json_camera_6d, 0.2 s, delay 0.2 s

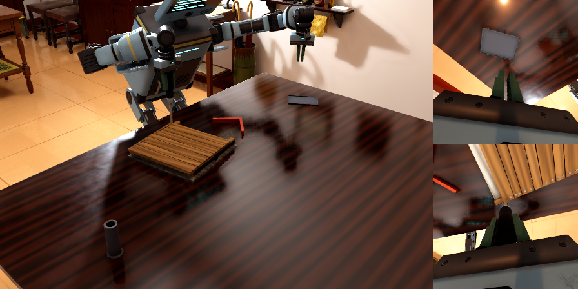R -197 -242 1828, 1 87 50, -68 37 -64, 29. L 402 -413 2131, 0 86 50, -99 -6 11, 8. Base. Camera 920, 0 -87 -50
{"right": {"position": [-0.197, -0.242, 1.828], "rotation": [0.737, 0.331, -0.589, -0.676, 0.368, -0.639], "gripper": 0.029}, "left": {"position": [0.402, -0.413, 2.131], "rotation": [-0.131, 0.499, -0.856, -0.991, -0.064, 0.115], "gripper": 0.008}, "base": [0.000, 0.000, 0.000]}

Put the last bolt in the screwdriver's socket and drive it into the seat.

{"right": {"position": [-0.197, -0.239, 1.830], "rotation": [0.738, 0.329, -0.589, -0.675, 0.366, -0.640], "gripper": 0.000}, "left": {"position": [0.402, -0.413, 2.131], "rotation": [-0.131, 0.499, -0.856, -0.991, -0.064, 0.115], "gripper": 0.009}, "base": [0.000, 0.000, 0.000]}
